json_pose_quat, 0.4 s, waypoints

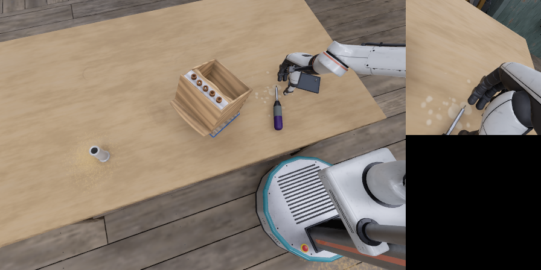R 565 189 99, -11 6 -99, 95 -27 -13, 54, tips 21 29 177, 30 104 178, 6 105 178, -18 106 173, -39 109 155. Base. Camera 198 706 838, 32 -14 -94, -32 -95 3
{"arm": {"position": [0.565, 0.189, 0.099], "rotation": [0.057, -0.796, -0.601, 0.029], "gripper": 0.054, "thumb": [0.021, 0.029, 0.177], "index": [0.030, 0.104, 0.178], "middle": [0.006, 0.105, 0.178], "ring": [-0.018, 0.106, 0.173], "little": [-0.039, 0.109, 0.155]}, "base": [0.000, 0.000, 0.000]}

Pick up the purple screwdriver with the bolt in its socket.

{"arm": {"position": [0.538, 0.201, 0.097], "rotation": [0.069, -0.921, -0.384, 0.015], "gripper": 0.056, "thumb": [0.021, 0.028, 0.177], "index": [0.030, 0.105, 0.178]}}
